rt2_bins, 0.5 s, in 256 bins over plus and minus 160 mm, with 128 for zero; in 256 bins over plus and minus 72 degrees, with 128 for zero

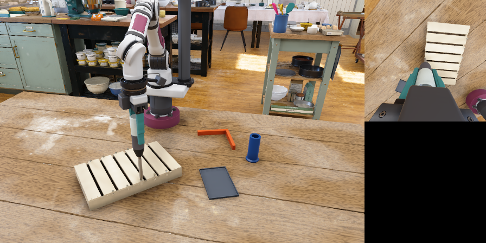R 474 80 961, 1 -1 -100, -72 -69 0, 35. Camera 1113 360 1376, -86 -20 -47, -23 97 0

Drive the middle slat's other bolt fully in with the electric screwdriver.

0 129 126 125 128 128 128 252
